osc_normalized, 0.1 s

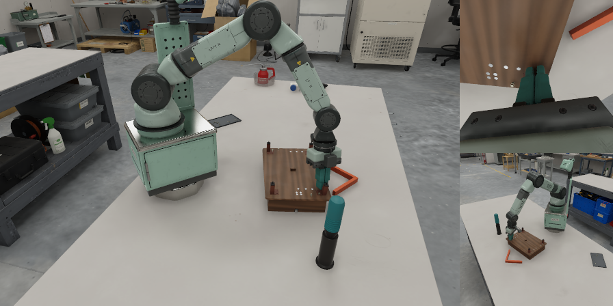R 340 378 84, 17 -5 -98, 19 98 -2, 6. Camera 920 -245 697, -76 39 -52, 46 89 -2

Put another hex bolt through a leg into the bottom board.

[0.000, 0.000, -0.004, 0.000, 0.000, 0.000, 1.00]
